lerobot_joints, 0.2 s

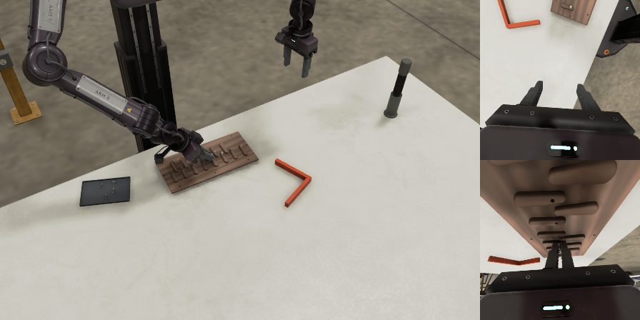R joints 48 31 -102 77 -20 4 36, 399 7 37, 4 64 -76, -100 4 -2, 6. L joints 103 71 -122 115 -70 -5 52, 390 329 253, 0 -1 -100, -98 -17 0, 68. Torso joints 883. Base. Camera 1350 -430 1148, -59 34 -74, 50 86 0
{"right_j1.pos": 47.8, "right_j2.pos": 30.5, "right_j3.pos": -102.2, "right_j4.pos": 77.0, "right_j5.pos": -20.2, "right_j6.pos": 3.9, "right_j7.pos": 36.3, "right_grip.pos": 6, "left_j1.pos": 102.7, "left_j2.pos": 71.2, "left_j3.pos": -122.2, "left_j4.pos": 115.1, "left_j5.pos": -69.8, "left_j6.pos": -4.9, "left_j7.pos": 51.9, "left_grip.pos": 62, "t1.pos": 882.9, "forward.pos": 0.0, "left.pos": 0.0, "turn_left.pos": 0.0}

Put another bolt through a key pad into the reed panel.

{"right_j1.pos": 47.7, "right_j2.pos": 30.3, "right_j3.pos": -102.3, "right_j4.pos": 76.6, "right_j5.pos": -20.0, "right_j6.pos": 4.1, "right_j7.pos": 36.2, "right_grip.pos": 0, "left_j1.pos": 102.7, "left_j2.pos": 71.2, "left_j3.pos": -122.2, "left_j4.pos": 115.1, "left_j5.pos": -69.8, "left_j6.pos": -4.9, "left_j7.pos": 51.9, "left_grip.pos": 62, "t1.pos": 882.9, "forward.pos": 0.0, "left.pos": -0.1, "turn_left.pos": 0.0}
